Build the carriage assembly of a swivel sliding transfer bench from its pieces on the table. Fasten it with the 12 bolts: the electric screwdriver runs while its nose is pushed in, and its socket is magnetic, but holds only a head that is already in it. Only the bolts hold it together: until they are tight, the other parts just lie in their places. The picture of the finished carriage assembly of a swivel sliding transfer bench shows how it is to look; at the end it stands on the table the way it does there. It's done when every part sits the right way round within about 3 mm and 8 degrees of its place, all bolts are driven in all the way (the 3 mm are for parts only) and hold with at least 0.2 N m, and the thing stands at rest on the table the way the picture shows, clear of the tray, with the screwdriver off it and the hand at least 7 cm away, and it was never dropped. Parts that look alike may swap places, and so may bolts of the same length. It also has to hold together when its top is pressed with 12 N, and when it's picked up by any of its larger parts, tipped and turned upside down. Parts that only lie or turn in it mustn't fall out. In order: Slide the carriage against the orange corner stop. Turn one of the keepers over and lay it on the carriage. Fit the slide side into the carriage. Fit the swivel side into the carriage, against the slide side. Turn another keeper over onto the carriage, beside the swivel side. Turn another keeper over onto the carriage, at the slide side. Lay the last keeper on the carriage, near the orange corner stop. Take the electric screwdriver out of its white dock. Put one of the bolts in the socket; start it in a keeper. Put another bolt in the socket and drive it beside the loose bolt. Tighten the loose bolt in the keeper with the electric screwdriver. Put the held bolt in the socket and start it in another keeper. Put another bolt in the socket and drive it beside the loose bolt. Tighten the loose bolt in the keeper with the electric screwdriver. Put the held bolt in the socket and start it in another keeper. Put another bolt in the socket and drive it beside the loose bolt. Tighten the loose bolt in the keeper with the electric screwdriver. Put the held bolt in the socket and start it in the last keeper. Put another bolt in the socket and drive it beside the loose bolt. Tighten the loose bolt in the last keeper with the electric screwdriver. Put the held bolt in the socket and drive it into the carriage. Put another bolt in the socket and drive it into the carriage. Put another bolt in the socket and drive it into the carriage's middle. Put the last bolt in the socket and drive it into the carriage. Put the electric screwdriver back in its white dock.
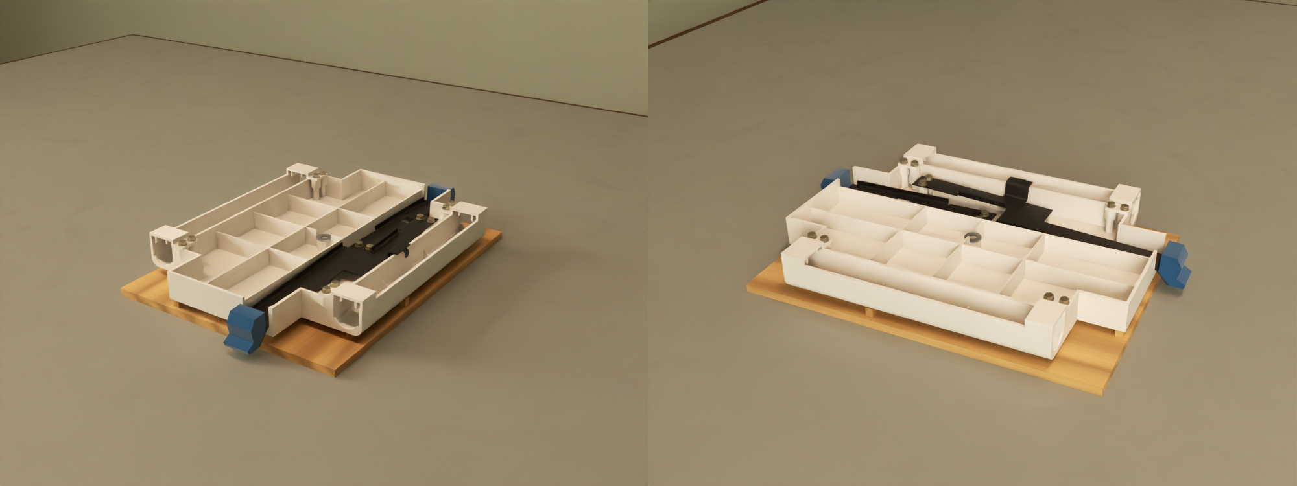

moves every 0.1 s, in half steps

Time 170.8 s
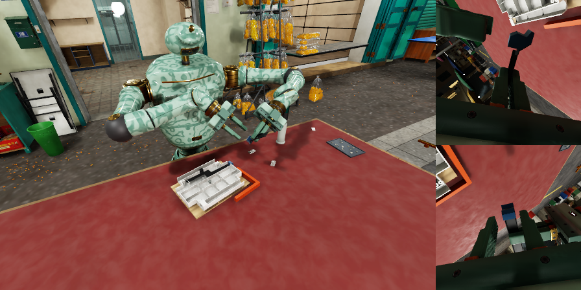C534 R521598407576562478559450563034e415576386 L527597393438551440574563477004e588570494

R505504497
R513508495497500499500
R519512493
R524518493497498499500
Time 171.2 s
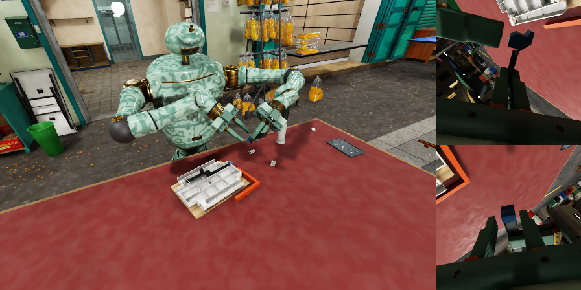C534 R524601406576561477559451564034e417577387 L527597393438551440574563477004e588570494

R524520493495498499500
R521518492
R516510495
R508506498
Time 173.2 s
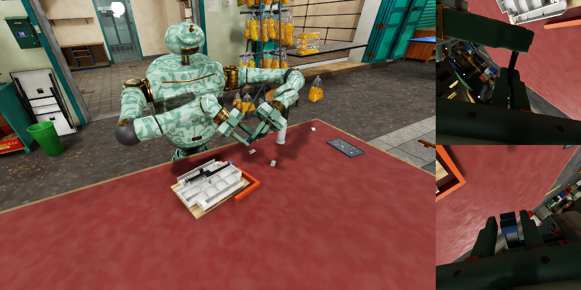C534 R529604404576560476558452565031e421581388 L527597393438551440574563477004e588570494

hold
hold
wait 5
L498500501500500500516
hold
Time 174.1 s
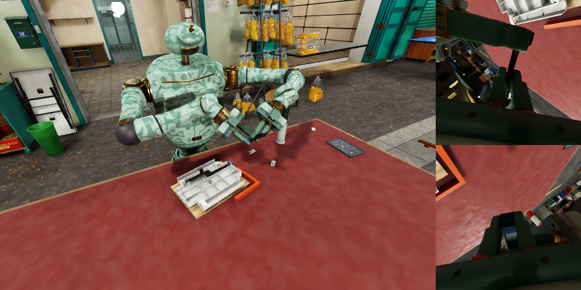C534 R529604404576560476558452565021e421581388 L527597393438551440574563477020e588570494

hold
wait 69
L501498502
L504494507
R498500501 L509490511
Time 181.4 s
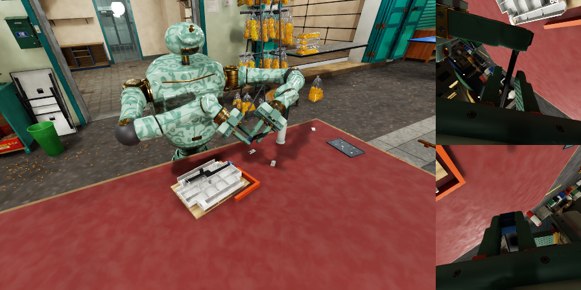C534 R529604404576560476558452565021e421581388 L528597394438551440574563477020e589570495

R496500500 L518484520
R493502500498498504500 L525478527500500500504
R480508493492492509500 L524478530498502497500e506486534
R463516487488486516500 L516482528497506490500
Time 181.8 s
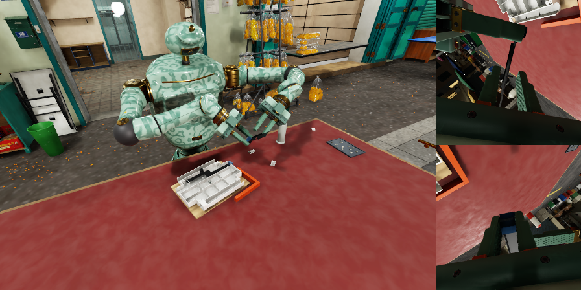C534 R527605404575562477558456568021e419580387 L533593399439551440575562476024e590569501

R442524480483478526500 L501494518497512483500
R426530476477468536500 L483508507496518477508
R417532472476462542500 L469518499495522471500
R409532470477458543500 L460524495493526467505
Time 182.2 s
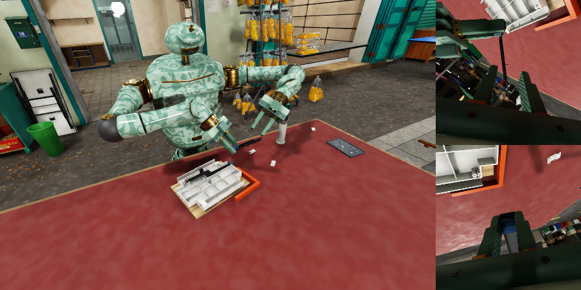C534 R512612399563576481548482586021e408574385 L530595401441559445581548465032e589566499

R407532466478456542500 L458524492493528467500
R407536463480452541500 L459524489494528466506
R412538463484450541500 L459526489494530469500
R415536464486450540500 L456528491495532471506
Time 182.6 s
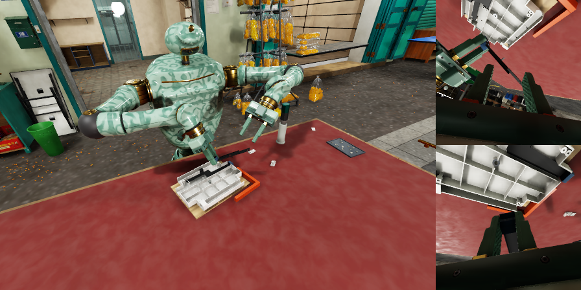C534 R492621392543589488516506599021e395571385 L521600399446571455579525445043e586565488

R412534463488448539500 L458528494496532472500
R406532462491448537500 L459524496496532472506
R406532464496446537500 L459524496497534474500
R408532468499446535500 L458524494497536474506
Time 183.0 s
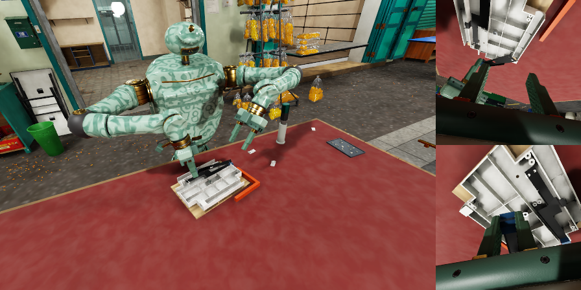C534 R471629384520598494473511596020e386571387 L511606397452580466566508425055e580564476

R411532470500450532500 L459526493498536476500e465488447
R420532472503454529500 L461524492499536478505
R437536479503464521500 L460522495500538479500
R460536486504476514500 L460522495501538481506
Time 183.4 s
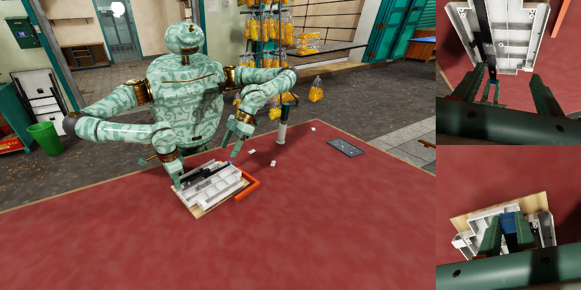C534 R454637378501600500441501581020e380573388 L502612395458588478542497409066e572562464

R482528492502488508500 L462524494501538481500
R495520499 L461524492501540481506
R500510500 L462522490500540484500
L459520489502540487506
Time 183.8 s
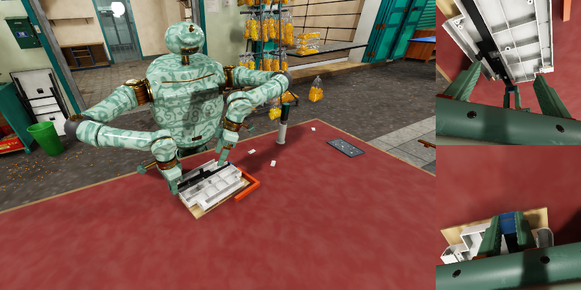C534 R451642377498600501437498577021e381576388 L494618393466594491512494401078e561564453

L460520491505540488500
R498498501 L458522492505540488504
L463520491503536489500
L469518495502530492500
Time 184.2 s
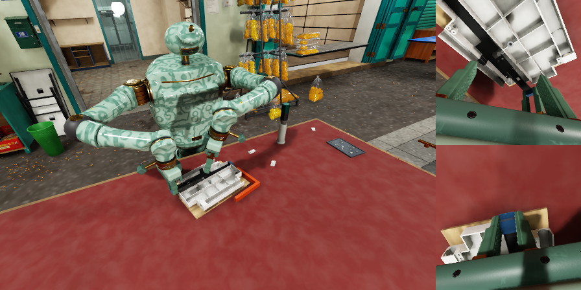C534 R451642377498600501437498577021e380576388 L486622391472596502484498401088e548566444

L477512497502522496500
L486508499502514499500
L493502500499508498500
L498500501499502498505
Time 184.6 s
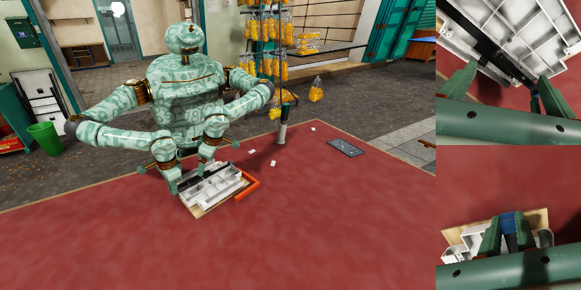C534 R451642377498600501437498577021e380576388 L481625391476597508469500405088e542568441

hold
hold
L499498503500500500497
hold
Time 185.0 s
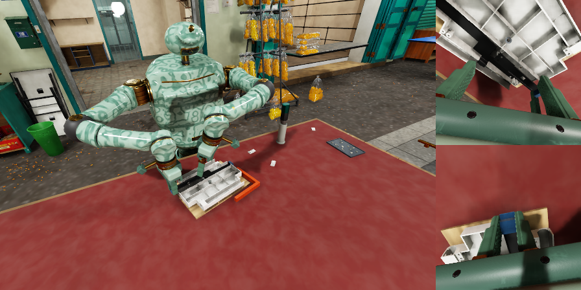C534 R451642377498600501437498577021e380576388 L481625391476597508469500405090e542568441

hold
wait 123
R501500502
R501504502501498497500
R501506502
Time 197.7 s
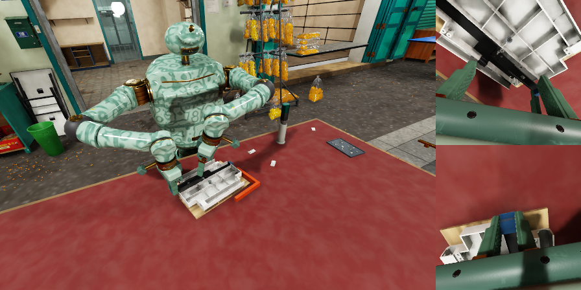C534 R451642377499600501436498577020e380576388 L481625391476597508469500405090e542568441

R501506502502500496500
R503506501502500496500
R500506500
R500506500
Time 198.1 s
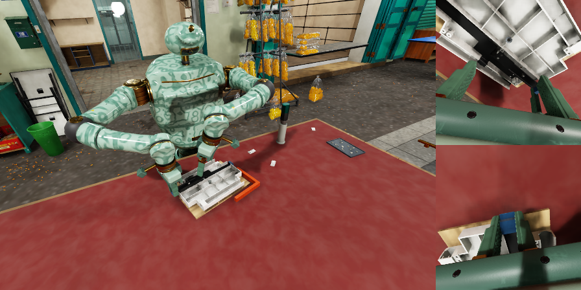C534 R451644377500600503436498577020e380578389 L481625391476597508469500405090e542568441

R500506500
R501504502
R499502503
hold
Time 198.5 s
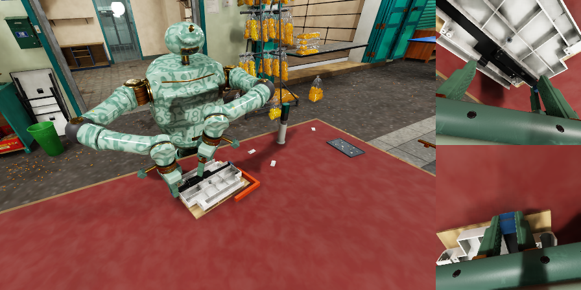C534 R451645377500600502436498577020e380578389 L481625391476597508469500405090e542568441

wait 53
R500500500
hold
hold
R501502502
R501504502
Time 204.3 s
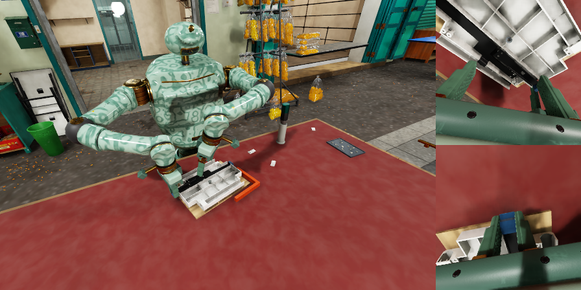C534 R452646377500600502436498577020e380579389 L481625391476597508469500405090e542568441

R500504500
R500504500
R498506501
R498506501
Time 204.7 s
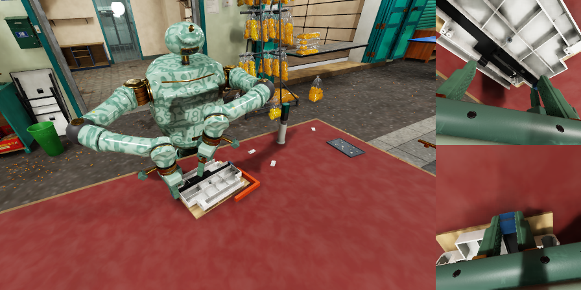C534 R452647377500600503436498577020e380579389 L481625391476597508469500405090e542568441

R498504501
R499502503
hold
R500500500
hold
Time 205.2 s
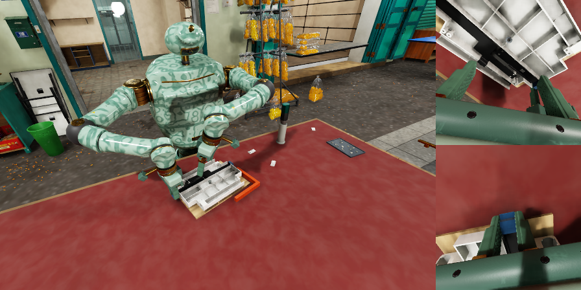C534 R451648377500600502436498577020e380580389 L481625391476597508469500405090e542568441

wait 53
R499500503
hold
R498500501
R498500501500498500500
hold
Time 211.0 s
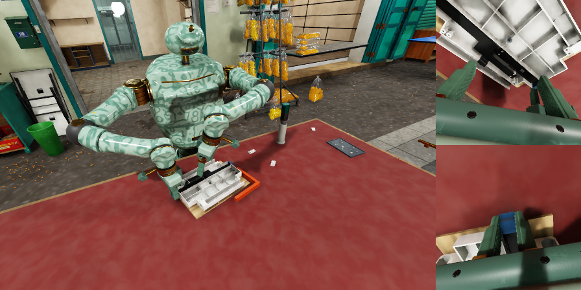C534 R451648377501600502436498577020e380580389 L481625391476597508469500405090e542568441

hold
R501498502500500500514
R501498502500500500509
hold
